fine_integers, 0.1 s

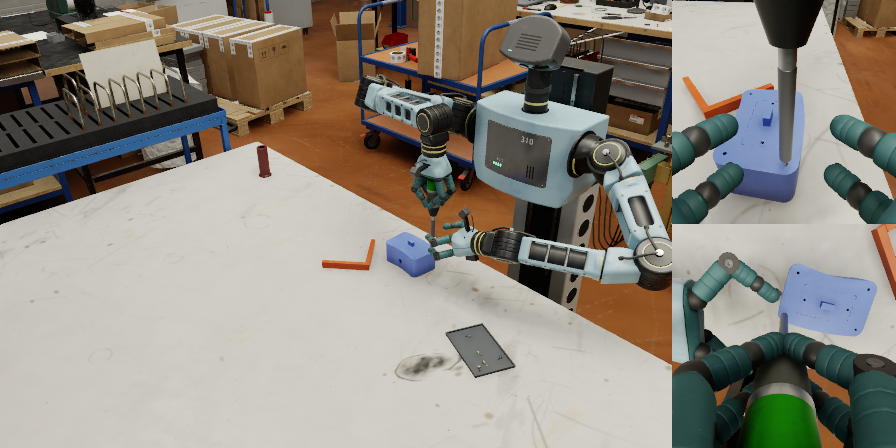R 374 -57 207, 1 1 -100, 17 -99 -1, 0, tips 19 -6 126, 19 6 127, -19 13 130, -19 -16 130. L 372 -42 105, 5 -95 -30, -100 -5 0, 54, tips 19 35 118, 19 -35 118, -19 -35 118, -19 35 118. Base. Camera 1352 833 929, -52 -69 -51, -78 63 -6
37381,-5677,20720,-31168,-2677,-178,0,1931,-556,12603,1857,557,12660,-1857,1297,12983,-1857,-1573,12994,37172,-4180,10468,14720,-13947,10857,5403,1854,3509,11795,1857,-3514,11768,-1857,-3499,11759,-1857,3500,11774,0,0,0

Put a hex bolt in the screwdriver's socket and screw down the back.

37400,-5591,20567,-31165,-2678,-193,0,1810,960,11664,1857,-2170,10656,-1857,-2293,10423,-1857,2213,10397,37174,-4185,10468,14720,-13949,10858,5450,1854,3528,11798,1857,-3570,11849,-1857,-3475,11795,-1857,3550,11814,7,5,0
